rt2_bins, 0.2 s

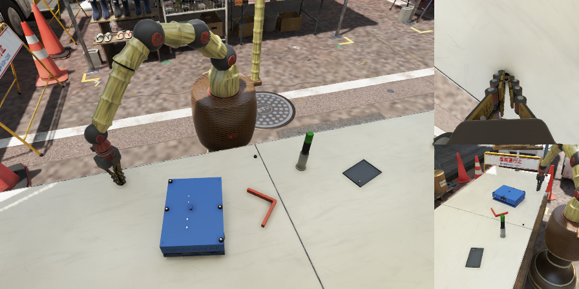R 397 -582 26, 2 2 -100, 73 -68 0, 6. Base. Camera 1221 -277 961, -70 13 -70, 22 98 -4

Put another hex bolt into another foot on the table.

0 128 128 129 128 128 128 204 128 128 128
